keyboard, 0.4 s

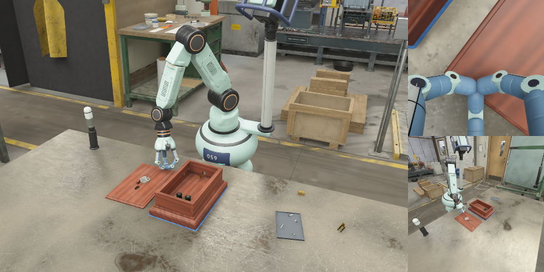R -153 888 1415, 9 94 -33, -96 17 22, 0, tips 0 -8 133, 7 4 133, -6 3 131. Base. Camera 907, 1 45 89, 100 -2 0

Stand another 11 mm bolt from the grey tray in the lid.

> f1 thumb 0 -2 1 index 2 1 2 middle -2 0 2
